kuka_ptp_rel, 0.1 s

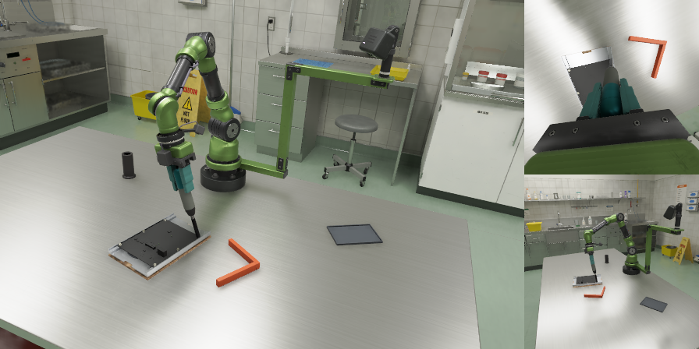R joints 21 18 31 100 -18 77 -2, 392 78 185, -4 21 -98, 21 96 20, 31. Camera 1200 601 703, -84 -31 -44, -38 92 7

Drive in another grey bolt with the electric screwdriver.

PTP_REL {A1 1.77, A2 1.62, A3 -0.10, A4 -1.11, A5 1.33, A6 1.51, A7 -3.19}
GRIP(0.0)
